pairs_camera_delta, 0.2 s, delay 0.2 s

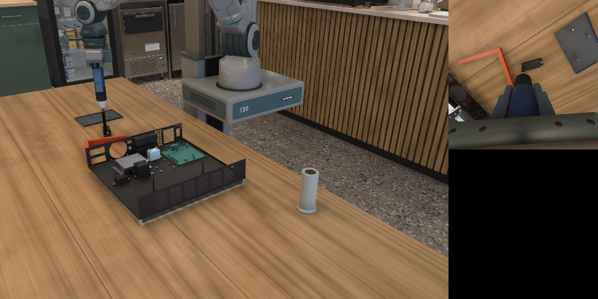R -388 -198 1265, -1 90 43, -16 -43 89, 32. Base. Camera 1304, 0 -90 -43

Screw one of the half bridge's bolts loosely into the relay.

position x=+6 y=+0 z=+2 rotation rx=+0.0 ry=+0.0 rz=+0.0 grip=-32 | base forward=+0 left=+0 turn_left=+0.0
